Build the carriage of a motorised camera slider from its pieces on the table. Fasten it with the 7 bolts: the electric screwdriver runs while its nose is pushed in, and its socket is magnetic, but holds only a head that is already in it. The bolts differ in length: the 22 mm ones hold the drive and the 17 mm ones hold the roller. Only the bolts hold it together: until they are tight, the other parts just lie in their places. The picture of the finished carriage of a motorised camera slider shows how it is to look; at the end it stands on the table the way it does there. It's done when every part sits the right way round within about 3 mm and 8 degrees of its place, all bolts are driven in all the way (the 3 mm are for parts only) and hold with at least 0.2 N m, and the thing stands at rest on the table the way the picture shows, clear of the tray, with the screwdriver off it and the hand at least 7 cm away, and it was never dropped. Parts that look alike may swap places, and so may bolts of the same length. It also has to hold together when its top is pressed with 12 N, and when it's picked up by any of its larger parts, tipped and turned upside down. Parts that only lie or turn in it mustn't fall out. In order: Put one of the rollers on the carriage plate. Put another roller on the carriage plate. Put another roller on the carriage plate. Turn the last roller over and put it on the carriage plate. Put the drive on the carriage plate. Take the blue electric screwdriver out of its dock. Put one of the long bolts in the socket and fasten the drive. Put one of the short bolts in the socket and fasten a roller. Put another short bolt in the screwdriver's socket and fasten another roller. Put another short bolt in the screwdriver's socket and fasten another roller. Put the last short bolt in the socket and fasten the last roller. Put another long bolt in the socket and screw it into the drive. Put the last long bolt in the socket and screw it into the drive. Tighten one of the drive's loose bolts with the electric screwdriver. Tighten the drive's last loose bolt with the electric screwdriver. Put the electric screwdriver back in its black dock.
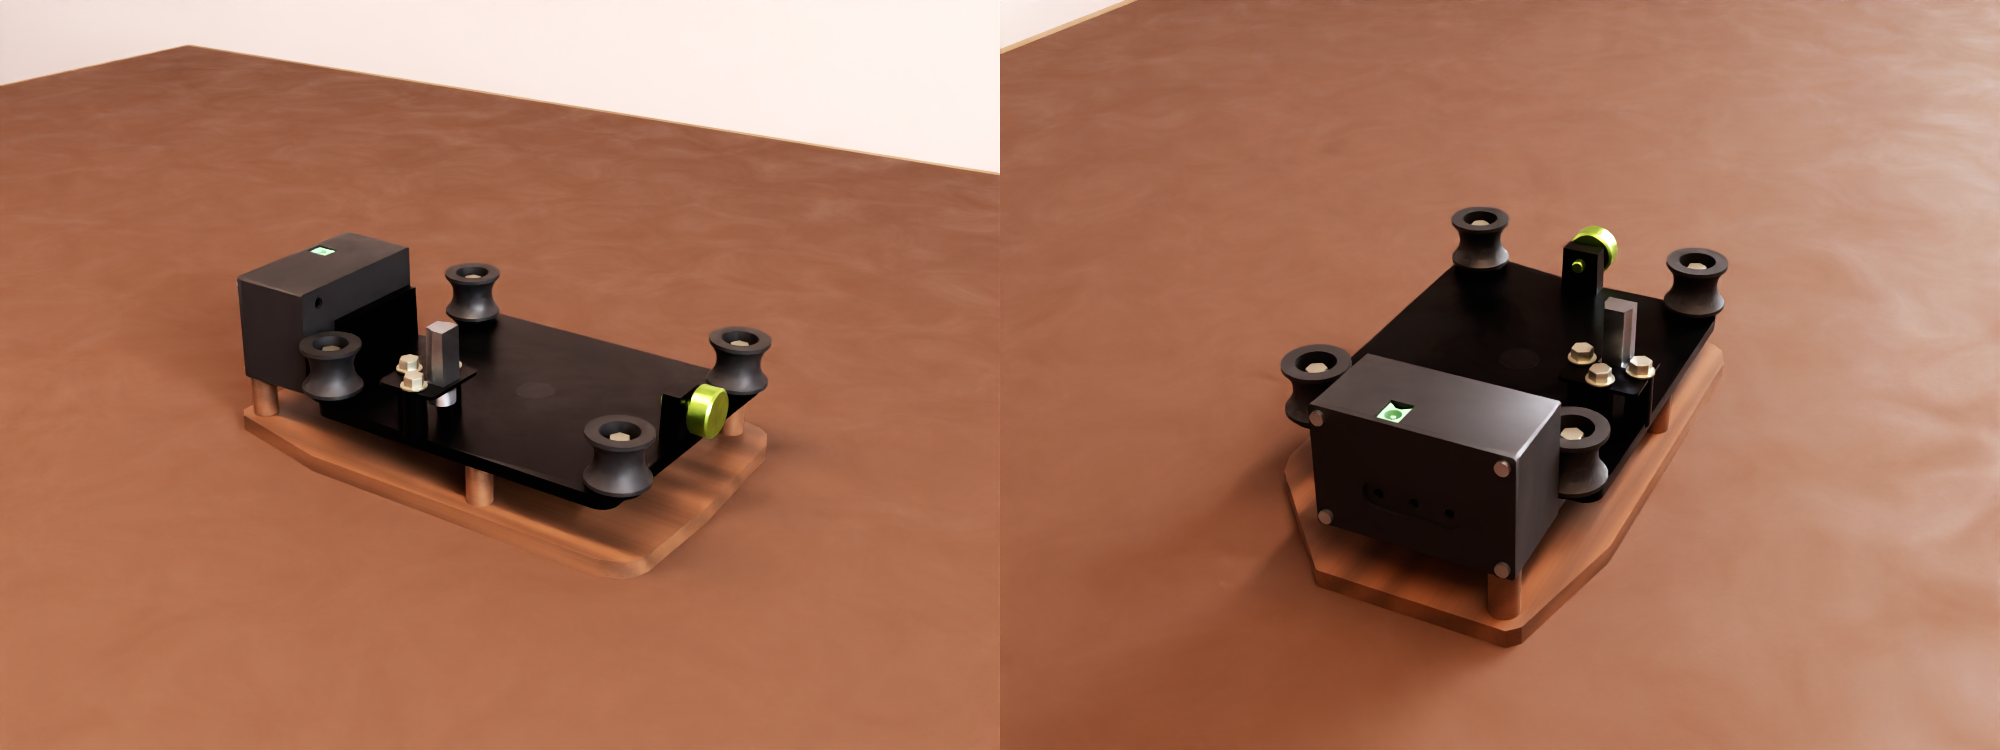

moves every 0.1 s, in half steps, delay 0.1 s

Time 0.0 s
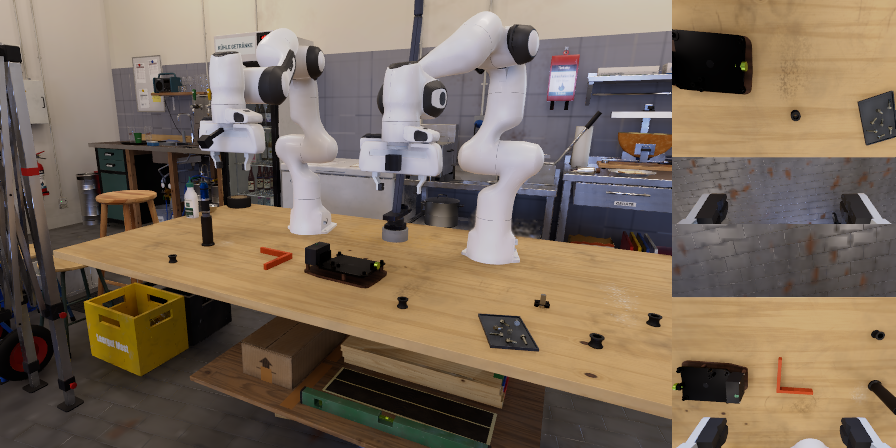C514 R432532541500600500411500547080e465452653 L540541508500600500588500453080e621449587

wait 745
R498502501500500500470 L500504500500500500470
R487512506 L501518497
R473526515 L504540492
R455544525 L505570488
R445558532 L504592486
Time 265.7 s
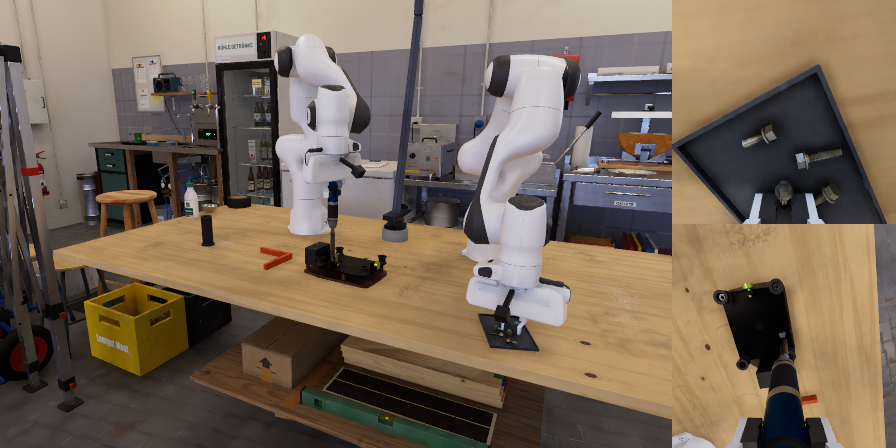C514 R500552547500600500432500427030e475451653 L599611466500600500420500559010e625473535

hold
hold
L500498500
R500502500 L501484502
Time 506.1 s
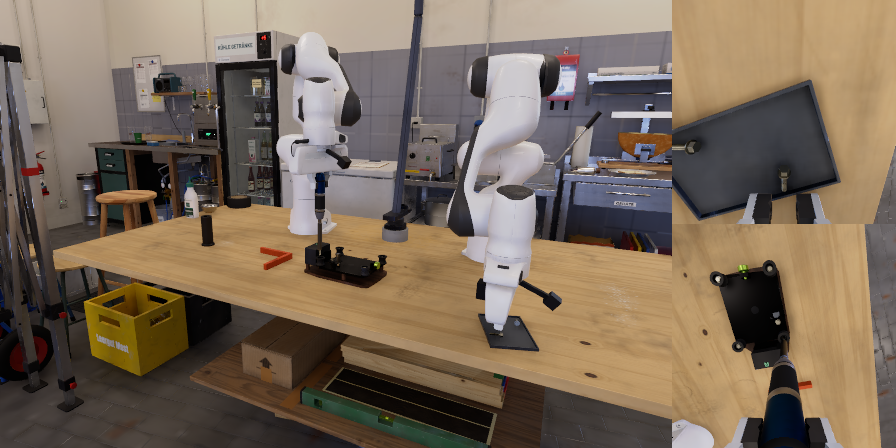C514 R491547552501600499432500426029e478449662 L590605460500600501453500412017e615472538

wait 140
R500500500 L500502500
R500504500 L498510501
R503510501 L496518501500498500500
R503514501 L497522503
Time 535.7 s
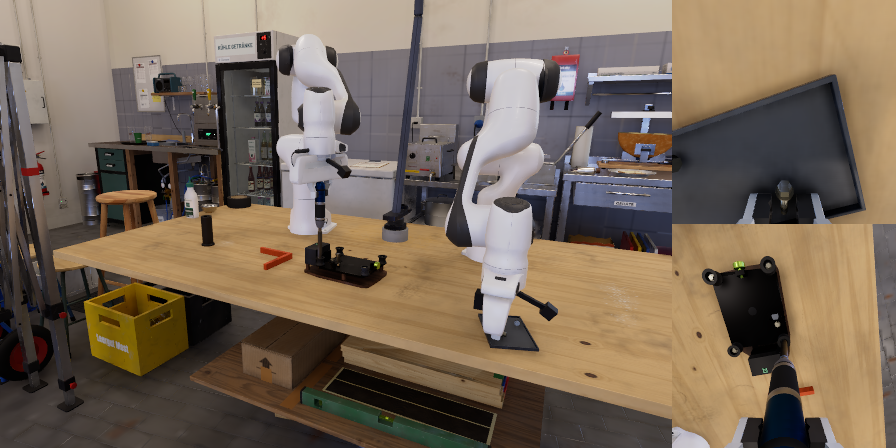C514 R491553551501600499432500426029e476450658 L590612462500600501453500411017e613476535

hold
R500500500
hold
hold
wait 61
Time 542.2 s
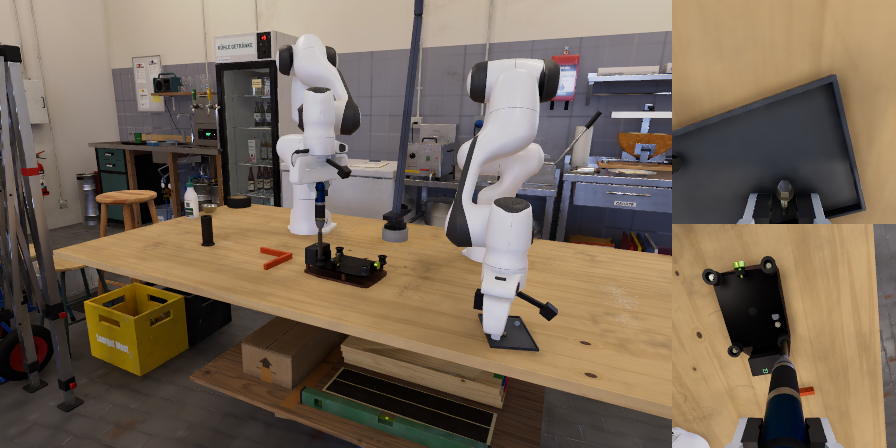C514 R491553551501600499432500426029e476450658 L590612462500600501453500411017e613476535

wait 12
L500500500500500500483
hold
hold
hold
hold
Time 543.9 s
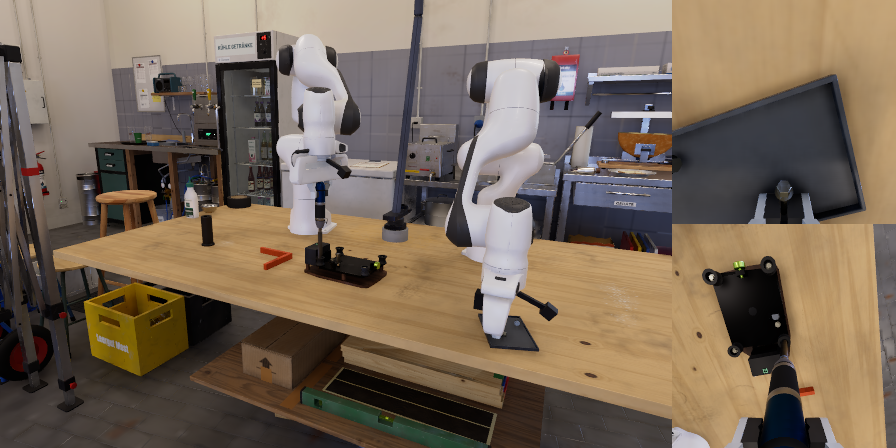C514 R491553551501600499432500426029e476450658 L590612462500600501453500411004e613476535

R500502500 L500486500
R500504500 L500468500
R500508500 L497448505501490504500
R501510502 L494438514505476509500
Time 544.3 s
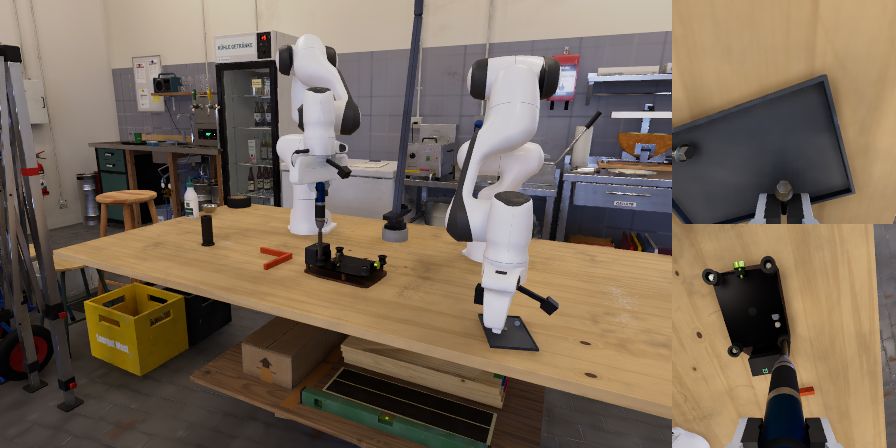C514 R491553551501600499432500426029e476450658 L590607462500600500454500411004e614474537

R501508502 L488446523509460514500
R501508502 L482466531514448519500e510474526
L480482538521440521500
R500508500 L478480536524438522500
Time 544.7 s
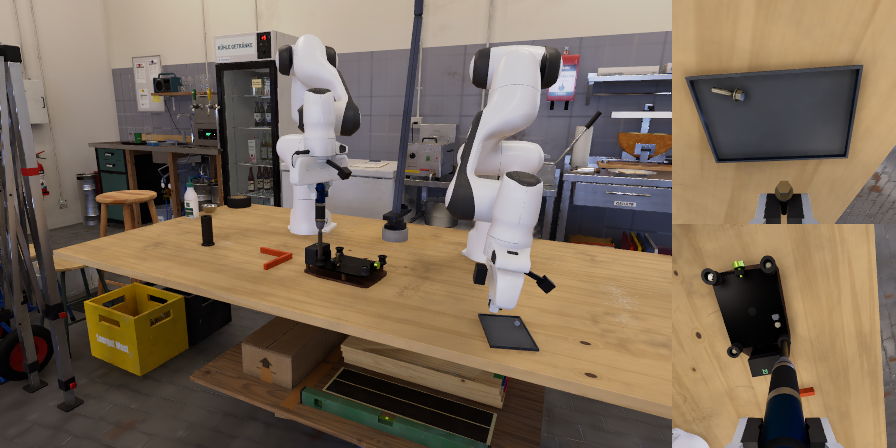C514 R491554551501600499432500426029e476450658 L587598467487599505484503401004e617467543

L480478538526438521500
R500508500 L483480539527440521500
L483480539531440518500
R501508502 L483480539535442516500
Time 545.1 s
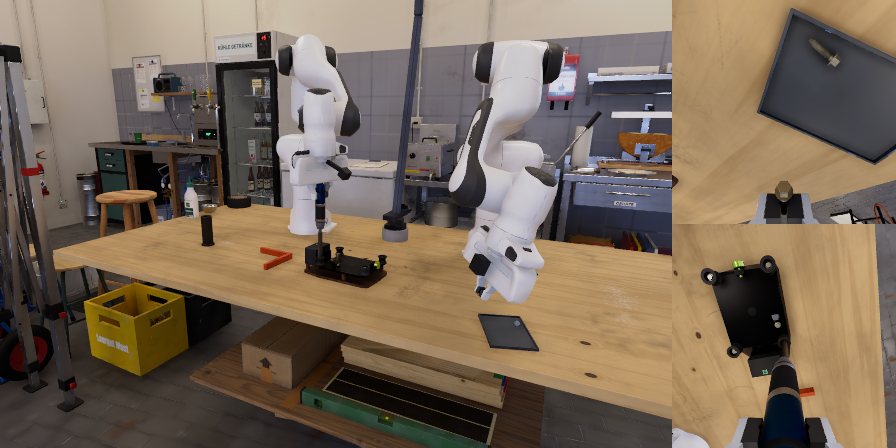C514 R491554551501600499432500426029e476450658 L583594475469594513528522407004e620463547

L483478539536444516500
L484478536538446515500
L482478537542448512500
L482480537545448511500
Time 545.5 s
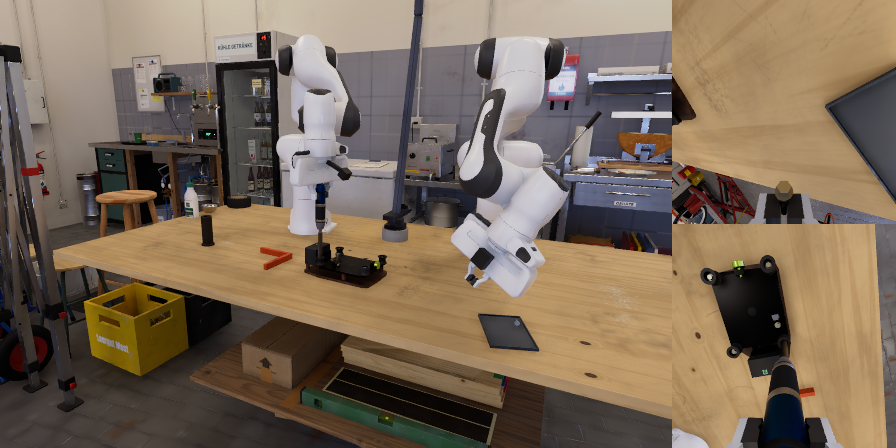C514 R491554551501600499432500426029e476450658 L580589483452585520558549435004e622460551

R500508500 L482480537547450510500
L485480538547452510500
L485480540549454510500
L483480539553456508500
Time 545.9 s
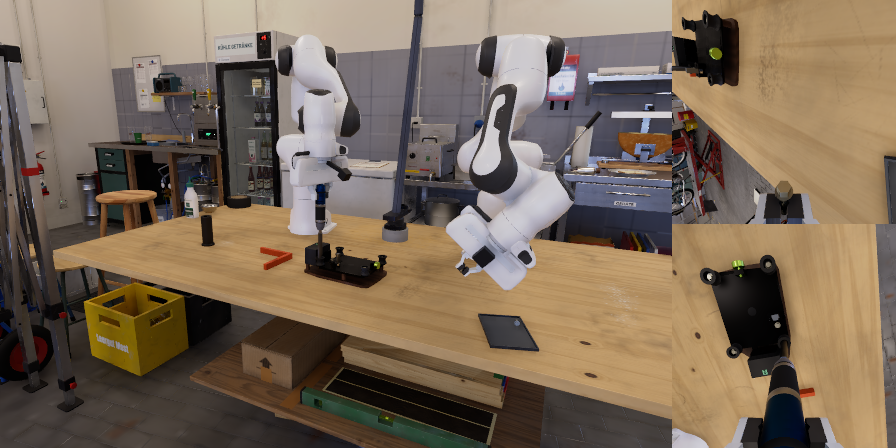C514 R491554551501600499432500426029e476450657 L576585491437573526570568479004e624458554

L482480537557460507500
L484480536557462507500
R501508502 L484480536559464507500
L483478539561466506500
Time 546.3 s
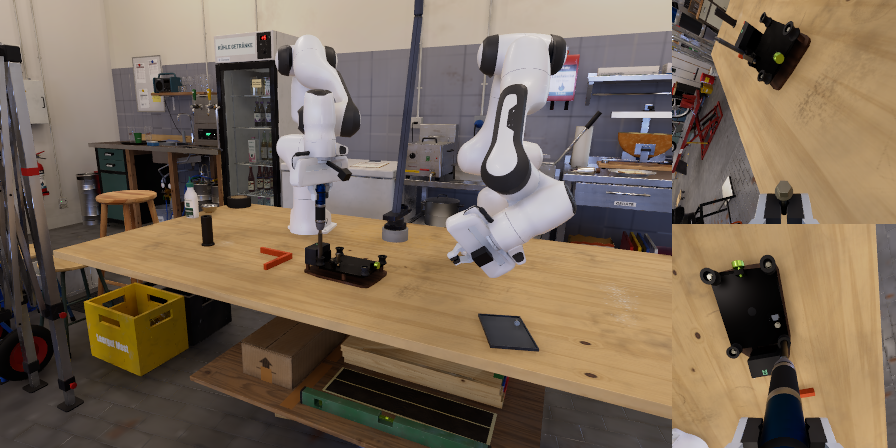C514 R491554551501600499432500426029e476450657 L573581498426559531567571523004e625458555

L485478538562470504500
L486478536562472504500
R500508500 L485480538564476503500
L485480538566478504500
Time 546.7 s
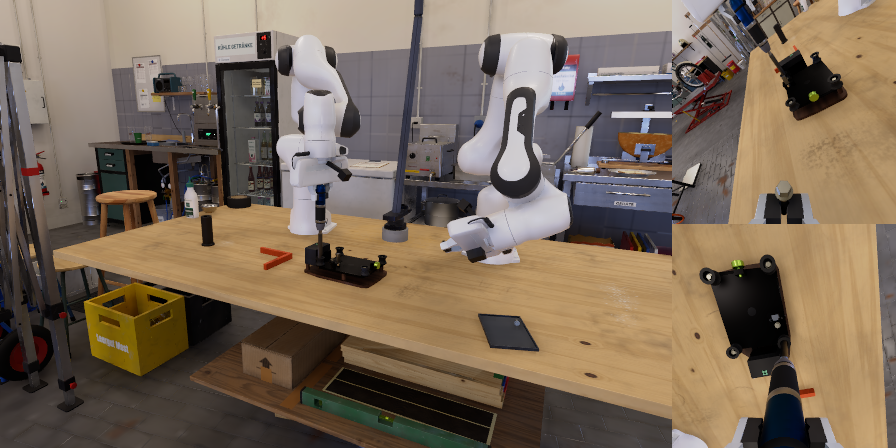C514 R491555551501600499432500426029e476450657 L569576507415540535552548571004e626457556

L485480538566482504500
R499506503 L482482537566486502500
R499508503 L470488537551490503500
L455496535534494502500
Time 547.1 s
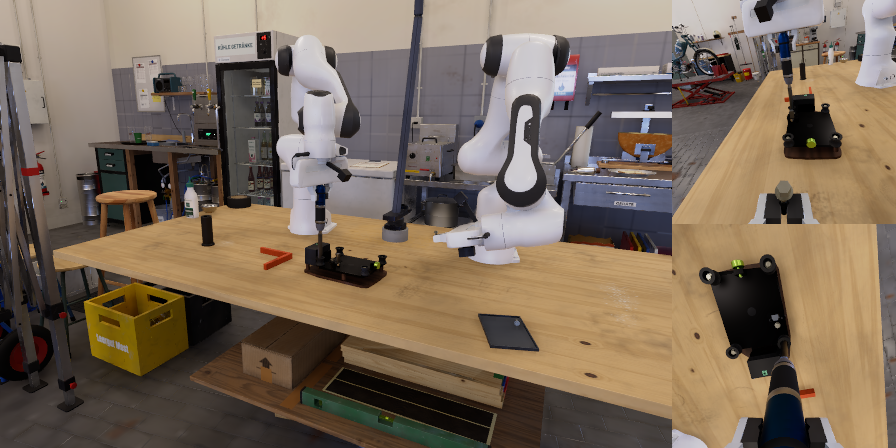C514 R491555552501600499432500426029e476450657 L565572514410521538540509591004e627458554

L450502528517498501500
L459504517
L478504509
hold
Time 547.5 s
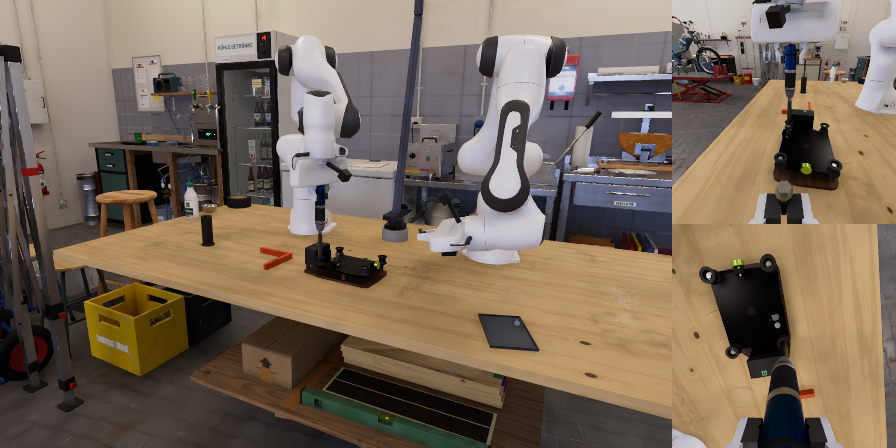C514 R491555551501600499433500426029e476450657 L556572520409515538539499592004e624459553

R500508500
hold
hold
hold
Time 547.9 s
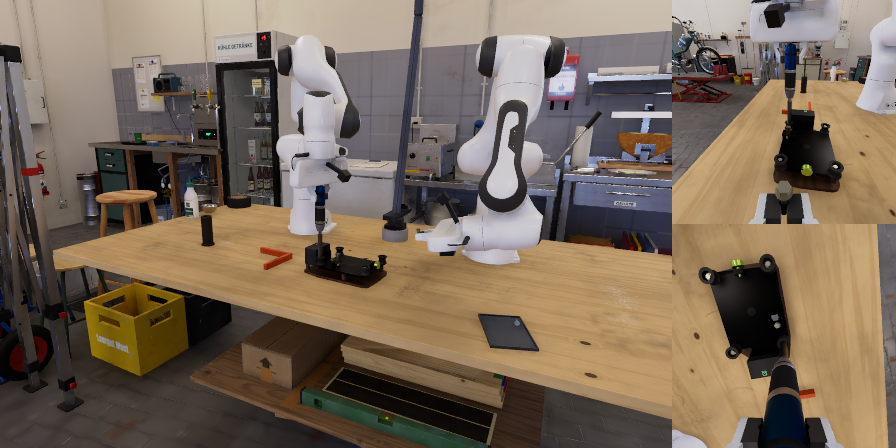C514 R491555551501600499432500426029e475450657 L555573520409516538539500592004e624459553

hold
hold
hold
hold
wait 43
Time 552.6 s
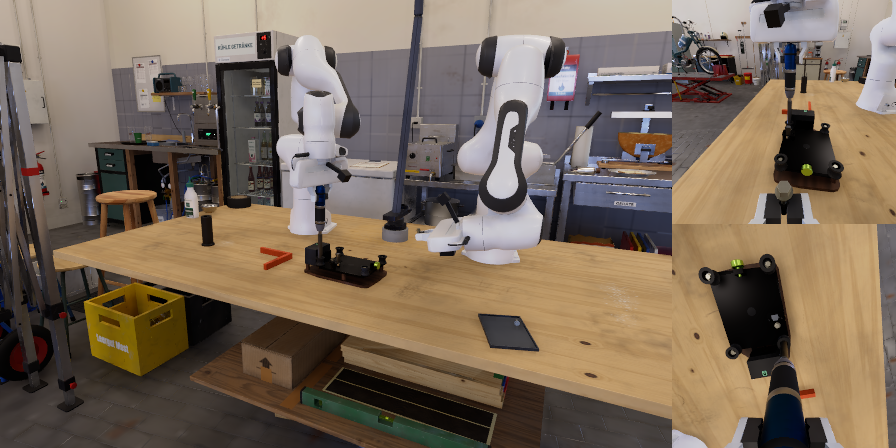C514 R491555551501600499432500426029e475450657 L555573520409516538539500592004e624459553

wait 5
R501506502
R499500503498498501500
R499496503500496500500
R498496501
R500498500
R500496500
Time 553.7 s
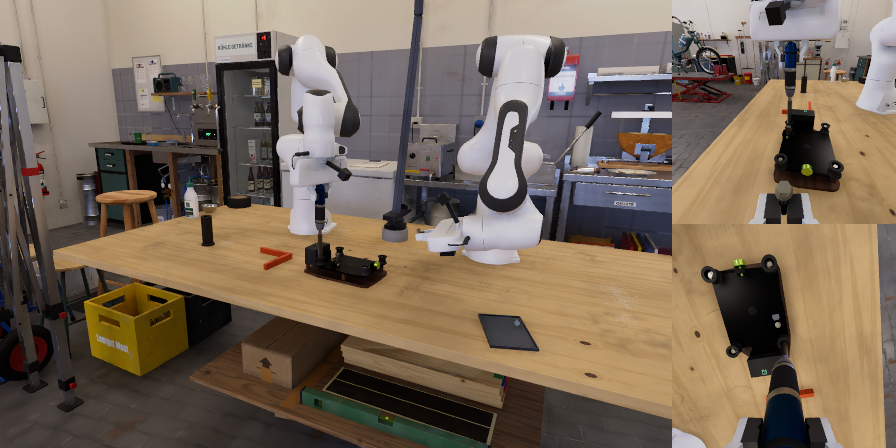C514 R491555552501600499434500425029e476450657 L555573520409516538539500592004e624459553

hold
R500494500
R500492500
R500490500
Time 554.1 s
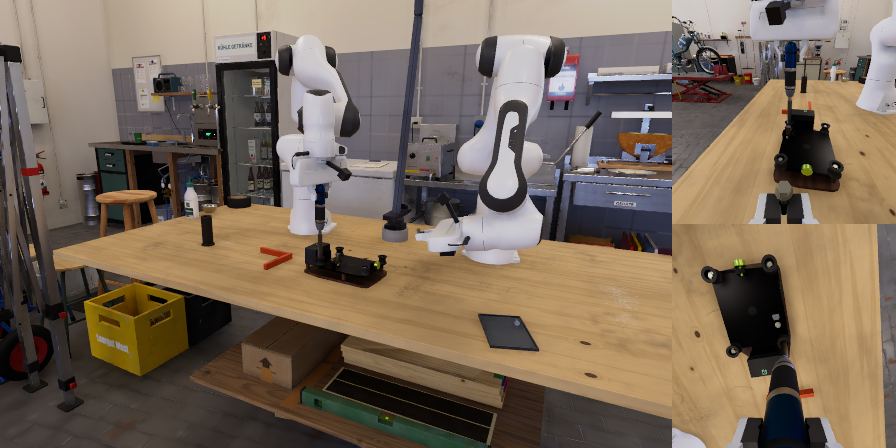C514 R491554552501600499434500425029e476450658 L555573520409516538539500592004e624459553

R500490500
hold
hold
hold
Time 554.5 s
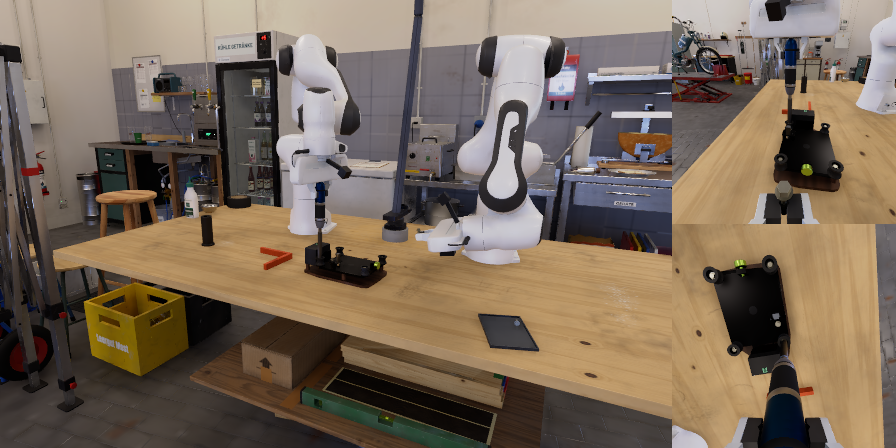C514 R491553552501600499434500425029e476450658 L555573520409516538539500592004e624459553

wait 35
R500488500
R501472502
R504448499
R509428495
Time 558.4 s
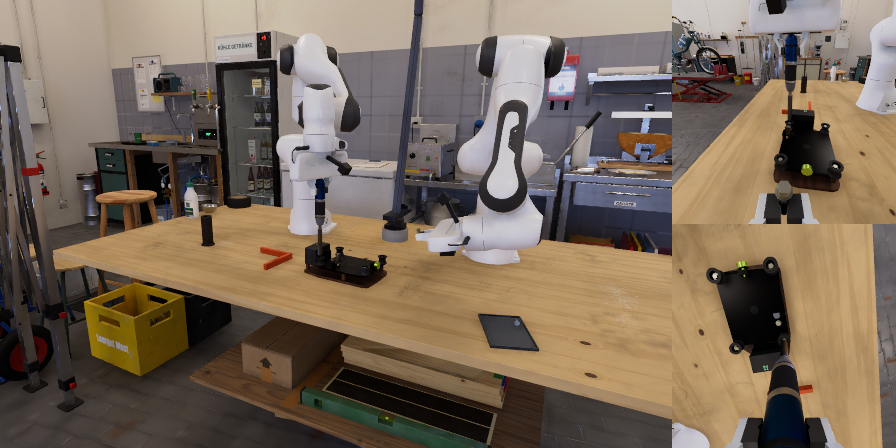C514 R491550552501600499434500425029e477450660 L555573520409516538539500592004e624459553

R528424483
R556434470
R577450459
R586458454
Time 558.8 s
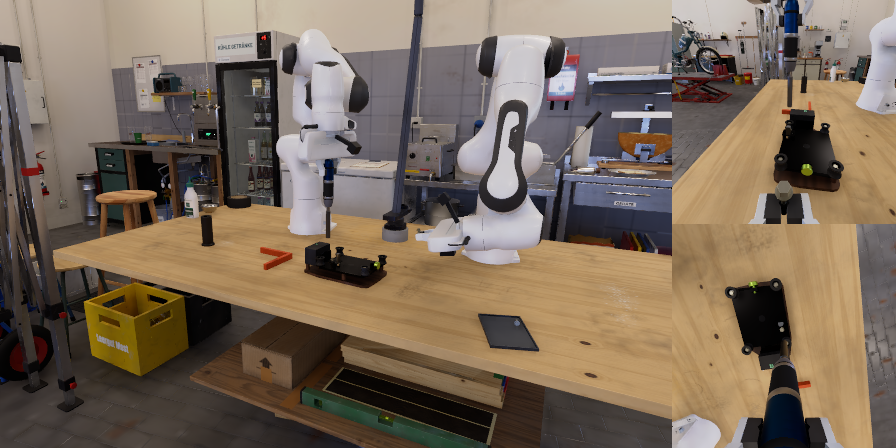C514 R497537548501600499433500425029e479449662 L555573520409516538539500592004e624459553

R588462453
R591464455
R591466457497502499500e483524434
R591468457
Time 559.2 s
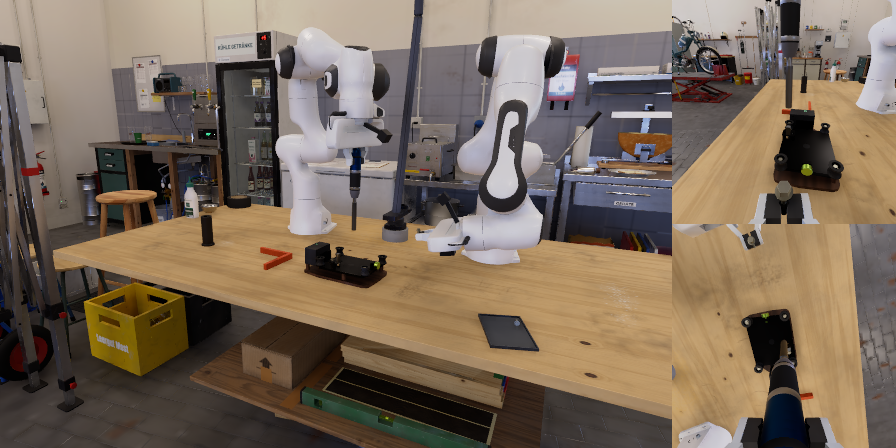C514 R518528538500600499433500426029e476452650 L555573520409516538539500592004e624459553

R591466455
R592466454
R592466454500500500500
R590466453
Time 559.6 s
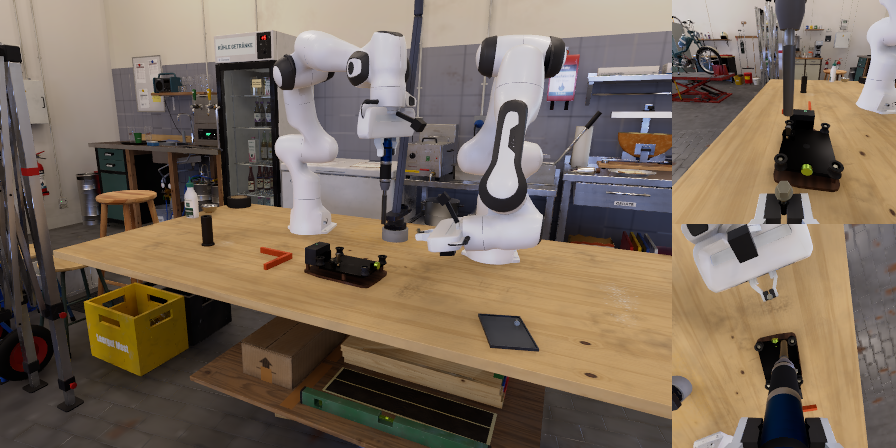C514 R535522530501600499433499426029e475460635 L555573520409516538539500592004e624459553

R585468456
R578472461
R556488472
R531508484
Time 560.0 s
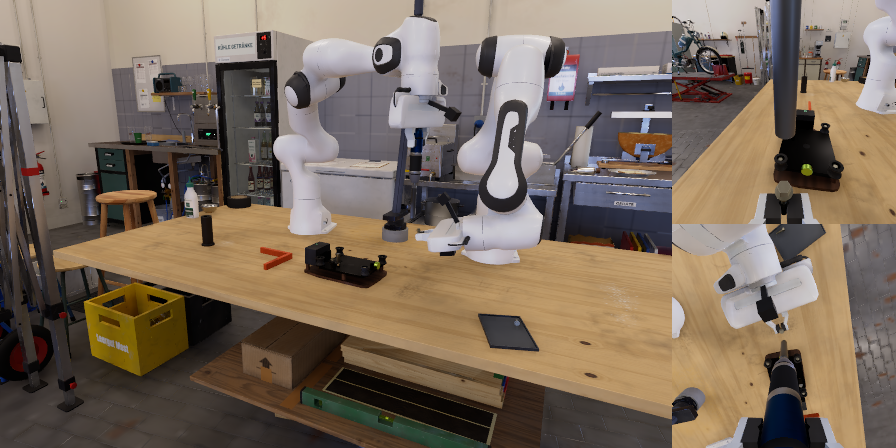C514 R554515520501600499433500426029e485472620 L555573520409516538539500592004e624459553

R510514493
hold
R503498501
hold
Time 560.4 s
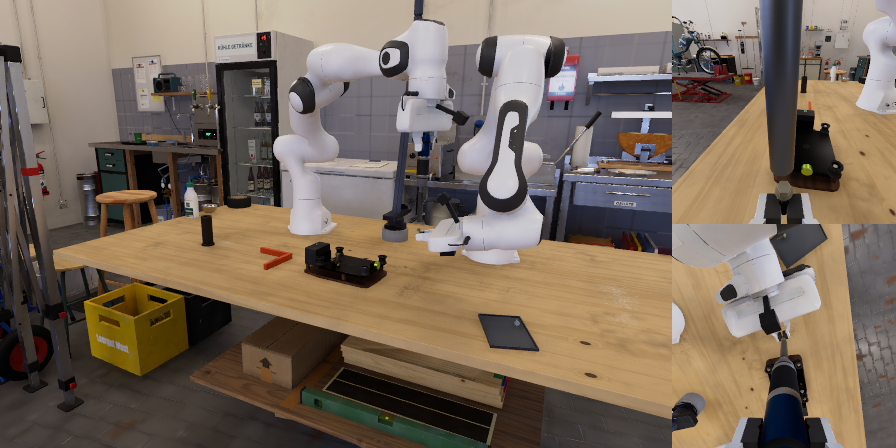C514 R557517519500600499433499426029e489476618 L555573520409516538539500592004e624459553

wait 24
R500500500
R498510501
R497522503500502500500
R499524503
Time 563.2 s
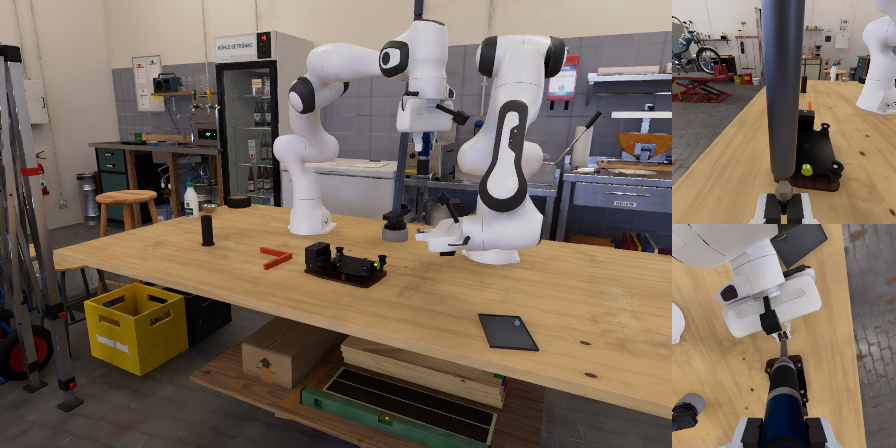C514 R557518519500600499433499426029e488476618 L555573520409516538539500592004e624459553

R501518502 L500498500
R500512500
R500510500
R500512500
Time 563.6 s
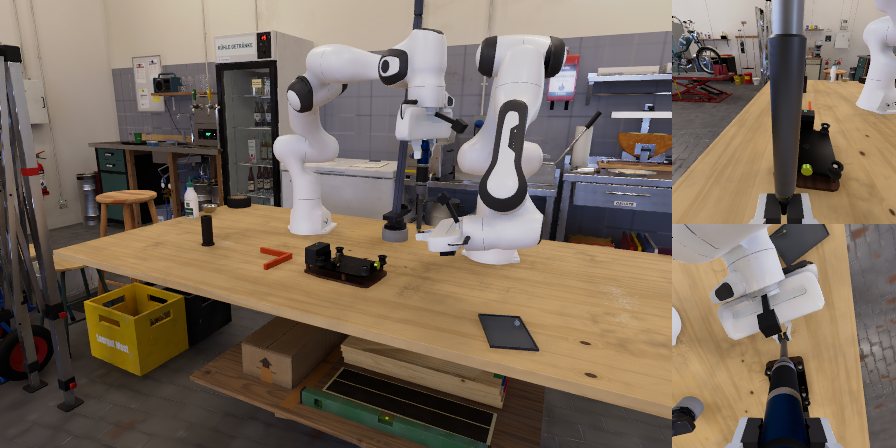C514 R556522520501600499432499427029e487475618 L555573520409516538539500592004e624459553

hold
R500508500
R500508500
R500510500
hold
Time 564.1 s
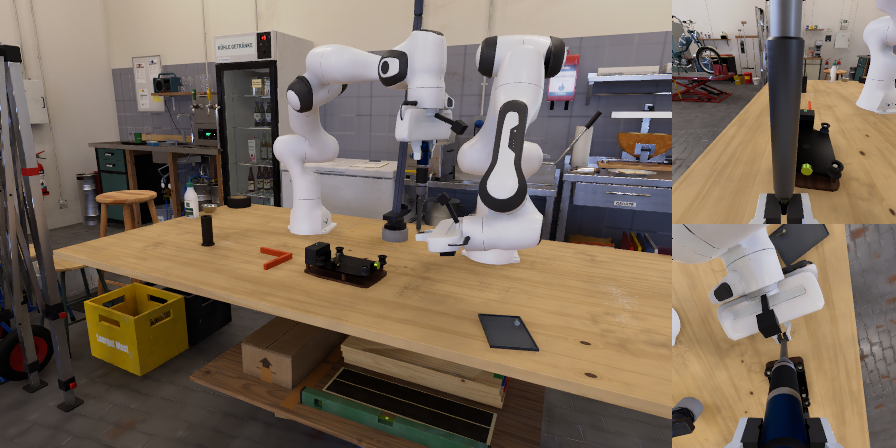C514 R556523520500600499432499427029e487475618 L555573520409516538539500592004e624459553

R500510500
hold
hold
hold
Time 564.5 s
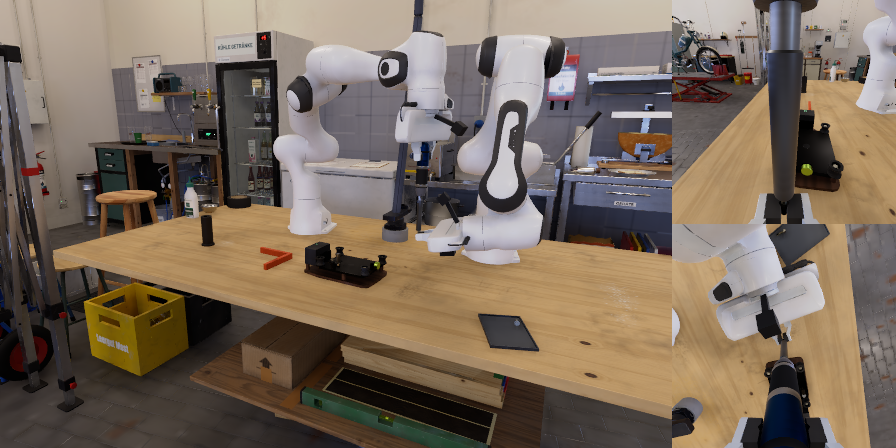C514 R556523520501600499432499427029e487475618 L555573520409516538539500592004e624459553

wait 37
L500500500500500500514
L500500500500500500512
L500498500
hold
R500492500 L504500499
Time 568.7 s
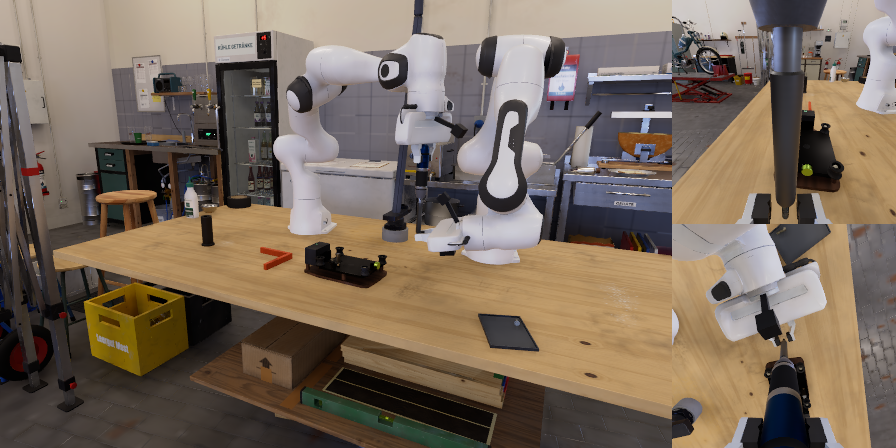C514 R556525520500600499432499427029e487475618 L555572520409516538539500592018e624459553

R498480501 L517498493
R489472506 L533498483496500501500
R463482522 L543500476480504502500
R436502537 L545504475459508504500
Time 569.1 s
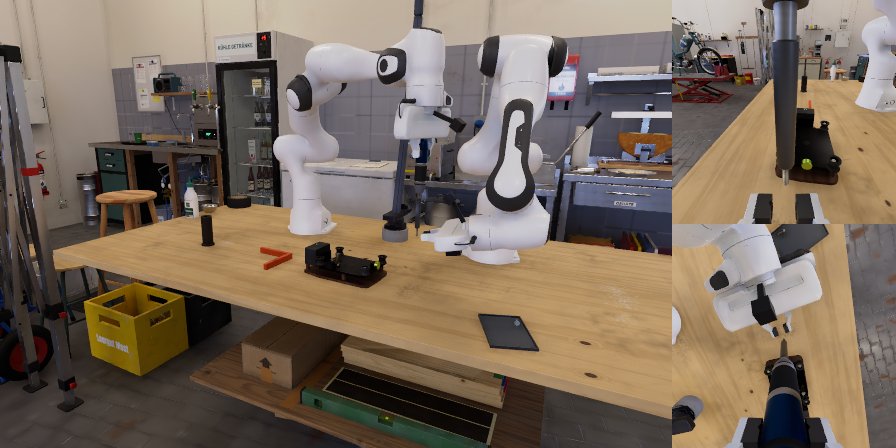C514 R555521521501600499432499427029e486474619 L560572518409516538539502592016e625459553

R420516544 L536506476444512507500
R417520549502500499500 L527512479437514507504
R415520550 L519514481435518506500
R415520550 L519514481435520506500
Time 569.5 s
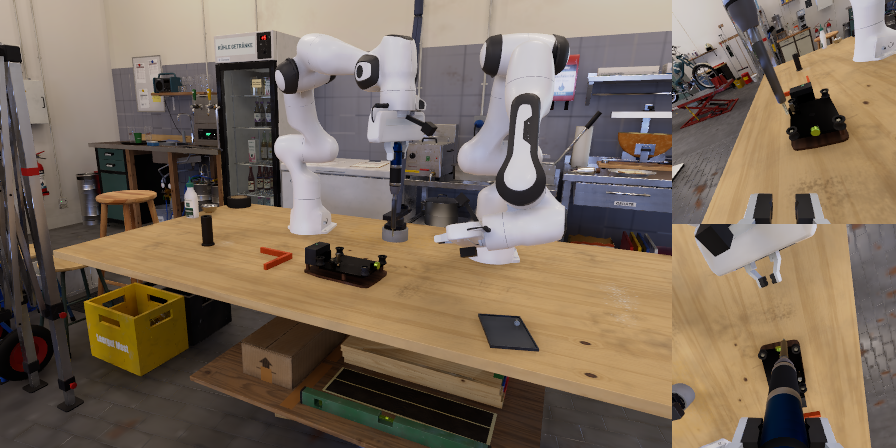C514 R539524530501600498432500426029e477462631 L567574513411528537546541579016e627458555

R416522552 L521514479435522506497
R418522551 L521514479437524505500
R417524549 L521514479438526503500
R416526547 L521514479438530503500
